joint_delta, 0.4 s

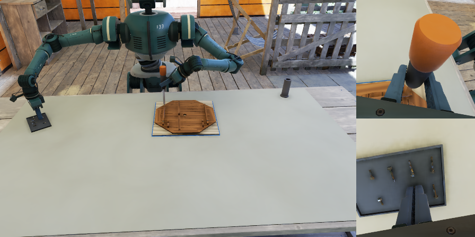R joints 46 83 -64 77 -90 72 -132, 375 -588 15, 0 1 -100, -82 -57 0, 2. L joints 45 50 -47 120 -70 74 -53, 326 70 164, -28 -75 -60, -94 34 1, 29. Torso joints 333. Base. Camera 1610 95 793, -83 3 -55, 5 100 -1

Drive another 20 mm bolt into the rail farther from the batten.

R500499500499500500500499 L490501496496494496488471 B500500500
